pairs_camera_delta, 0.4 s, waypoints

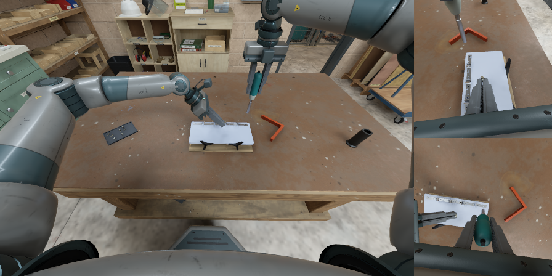R 190 -194 570, 1 64 77, 100 1 -2, 32. L 69 -69 652, 66 49 57, 5 73 -68, 3. Base. Camera 556, 0 -64 -77

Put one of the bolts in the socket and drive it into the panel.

R: position x=+0 y=+0 z=-1 grip=-32 | L: position x=+37 y=+19 z=+19 rotation rx=+3.2 ry=+5.1 rz=+0.2 grip=-3 | base forward=+0 left=+0 turn_left=+0.0
